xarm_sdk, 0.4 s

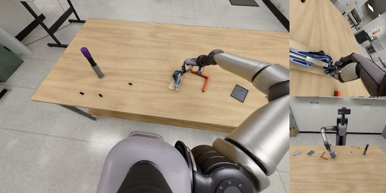R 588 -203 59, 3 -2 -100, 70 72 0, 4, tips 13 31 104, 20 49 105, 5 45 105, -9 36 46. Base. Head 8 64. Camera 112 7 568, 43 6 -90, 14 -99 0
arm.set_servo_cartesian([588.3, -203.2, 58.6, 179.8, 2.0, 135.7])
arm.set_gripper_position(45)
arm.move_thumb(12.6, 30.5, 104.3)
arm.move_index(19.7, 49.4, 105.0)
arm.move_middle(4.7, 45.5, 105.3)
arm.move_ring(-8.6, 36.1, 46.5)
base.move(0.0, 0.0, 0.0)
head.move(7.9, 64.0)

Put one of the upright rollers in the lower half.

arm.set_servo_cartesian([589.3, -200.7, 57.6, 179.8, 2.0, 135.7])
arm.set_gripper_position(0)
arm.move_thumb(14.2, 40.6, 100.4)
arm.move_index(18.2, 41.5, 102.1)
arm.move_middle(4.7, 43.2, 104.2)
arm.move_ring(-8.6, 35.8, 47.1)
base.move(0.0, -0.1, 0.0)
